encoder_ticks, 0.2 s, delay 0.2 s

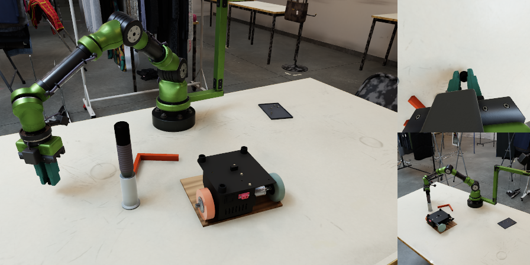R joints 51 50 -19 72 -4 73 -54, 247 -464 50, -2 2 -100, -61 -79 -1, 18. Camera 999 -427 557, -77 42 -49, 47 88 2
2625,2615,1831,2869,1999,2881,1431,18

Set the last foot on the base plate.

2533,2471,1836,3071,1976,2847,1456,0
